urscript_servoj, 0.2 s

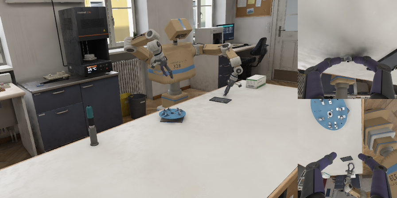R joints 164 61 -141 95 -84 50 -46, 350 -399 275, 10 43 -90, -97 25 1, 56, tips 0 -36 146, 0 36 146. L joints 98 14 -123 63 -67 43 -97, 409 185 5, -35 -22 -91, 54 -84 0, 28, tips 0 23 130, 0 -22 130. Torso joints 398. Base. Camera 1531 -1530 643, -74 59 -31, 64 77 -7
servoj([2.8536, 1.0593, -2.4625, 1.6607, -1.4720, 0.8706, -0.8074]) # right
rq_move(142) # right
set_thumb([0.000, -0.036, 0.146]) # right
set_index([0.000, 0.036, 0.146]) # right
servoj([1.7175, 0.2419, -2.1412, 1.0974, -1.1676, 0.7458, -1.6873]) # left
rq_move(199) # left
set_thumb([0.000, 0.023, 0.130]) # left
set_index([0.000, -0.022, 0.130]) # left
set_torso([0.398])
set_base([0.000, 0.000, 0.0000])

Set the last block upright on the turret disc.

servoj([2.8536, 1.0588, -2.4622, 1.6612, -1.4721, 0.8702, -0.8062]) # right
rq_move(141) # right
servoj([1.7085, 0.2451, -2.1372, 1.1032, -1.1609, 0.7335, -1.6827]) # left
set_base([0.000, 0.000, 0.0001])
